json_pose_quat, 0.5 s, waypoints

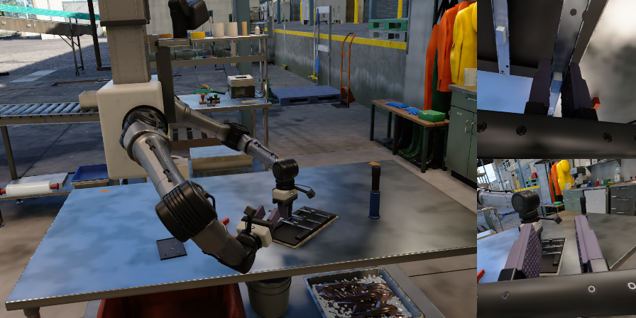R 376 -261 263, 61 72 34, 76 -65 1, 39. L 491 71 101, -3 -2 -100, -69 -72 4, 15. Base. Camera 193 -1441 819, 8 95 -31, 99 -10 -5
{"right": {"position": [0.376, -0.261, 0.263], "rotation": [0.343, -0.519, -0.243, -0.745], "gripper": 0.039}, "left": {"position": [0.491, 0.071, 0.101], "rotation": [0.017, 0.928, -0.373, -0.009], "gripper": 0.015}, "base": [0.000, 0.000, 0.000]}

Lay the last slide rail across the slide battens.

{"right": {"position": [0.376, -0.262, 0.263]}, "left": {"position": [0.494, 0.074, 0.070], "rotation": [-0.002, 0.919, -0.393, -0.003], "gripper": 0.000}}
